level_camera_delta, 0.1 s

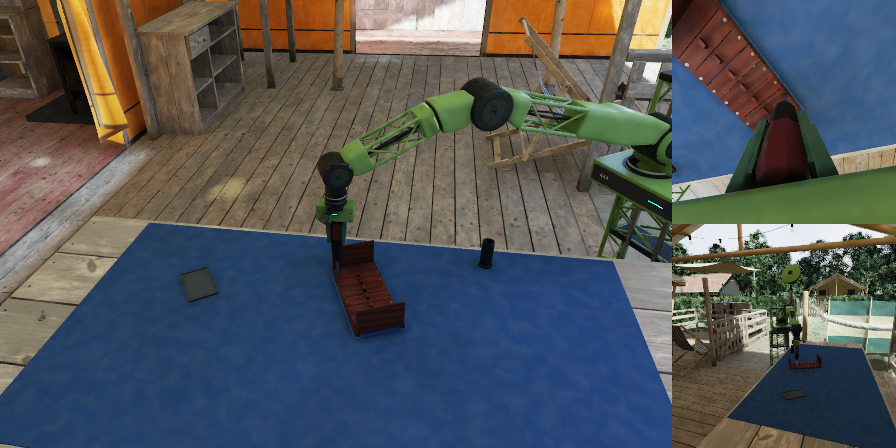R -26 932 1289, -1 100 -3, -98 0 18, 34. Base. Camera 1097, -2 56 83, 100 3 0

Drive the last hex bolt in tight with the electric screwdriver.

R500504500501500500467 B500500500
